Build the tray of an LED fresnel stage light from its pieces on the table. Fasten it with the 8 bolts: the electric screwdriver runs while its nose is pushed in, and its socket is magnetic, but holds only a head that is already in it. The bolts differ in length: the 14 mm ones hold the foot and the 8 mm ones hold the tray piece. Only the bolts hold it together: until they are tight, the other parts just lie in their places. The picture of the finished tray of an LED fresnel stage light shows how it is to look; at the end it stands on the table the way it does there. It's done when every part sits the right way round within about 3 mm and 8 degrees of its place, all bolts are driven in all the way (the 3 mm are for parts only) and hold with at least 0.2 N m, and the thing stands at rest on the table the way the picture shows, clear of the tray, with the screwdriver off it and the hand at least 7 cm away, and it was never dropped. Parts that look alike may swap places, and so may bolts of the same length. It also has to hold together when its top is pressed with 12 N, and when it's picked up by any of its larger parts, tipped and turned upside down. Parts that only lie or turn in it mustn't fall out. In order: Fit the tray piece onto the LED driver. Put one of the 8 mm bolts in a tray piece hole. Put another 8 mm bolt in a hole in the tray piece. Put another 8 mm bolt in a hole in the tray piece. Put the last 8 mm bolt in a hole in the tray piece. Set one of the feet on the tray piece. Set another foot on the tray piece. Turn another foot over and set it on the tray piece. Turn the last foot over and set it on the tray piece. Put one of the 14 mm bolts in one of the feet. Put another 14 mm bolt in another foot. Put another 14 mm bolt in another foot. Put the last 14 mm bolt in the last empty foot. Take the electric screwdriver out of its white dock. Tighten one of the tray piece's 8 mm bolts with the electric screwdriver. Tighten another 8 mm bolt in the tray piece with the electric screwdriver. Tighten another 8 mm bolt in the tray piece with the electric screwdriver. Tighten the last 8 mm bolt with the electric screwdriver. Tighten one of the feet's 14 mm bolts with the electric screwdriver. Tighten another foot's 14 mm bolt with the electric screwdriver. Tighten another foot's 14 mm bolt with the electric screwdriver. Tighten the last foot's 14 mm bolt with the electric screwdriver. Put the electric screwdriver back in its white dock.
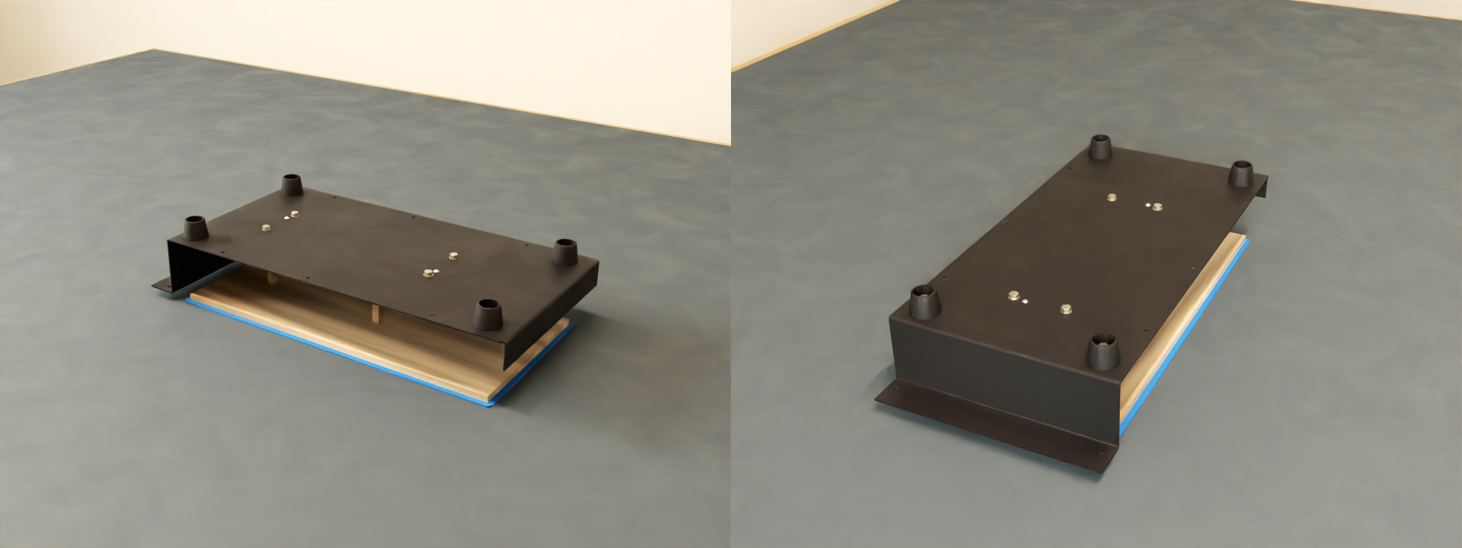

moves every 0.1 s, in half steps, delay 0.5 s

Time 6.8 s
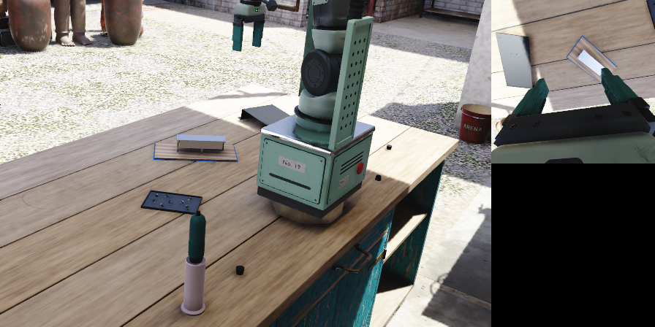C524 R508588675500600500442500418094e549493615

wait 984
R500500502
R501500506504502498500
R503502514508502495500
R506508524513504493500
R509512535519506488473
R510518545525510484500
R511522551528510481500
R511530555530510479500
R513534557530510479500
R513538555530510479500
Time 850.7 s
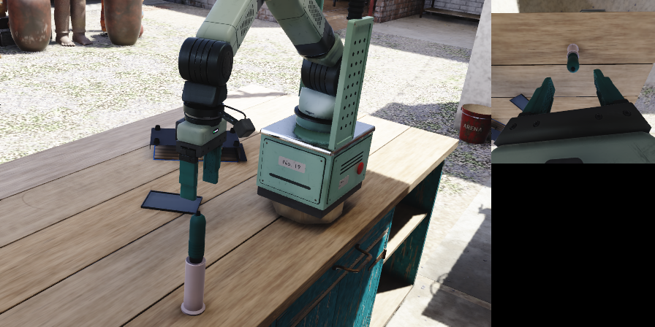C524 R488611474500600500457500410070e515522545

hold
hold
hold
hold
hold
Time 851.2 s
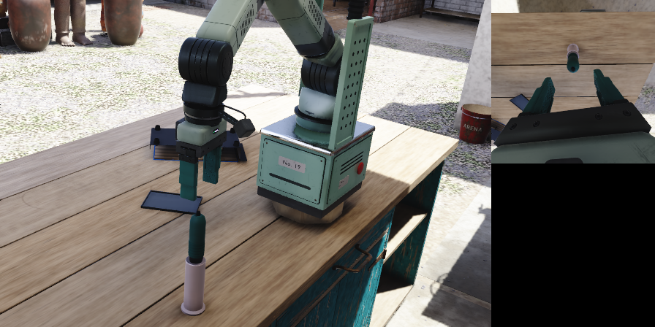C524 R488611474500600500457500409070e515522545

done
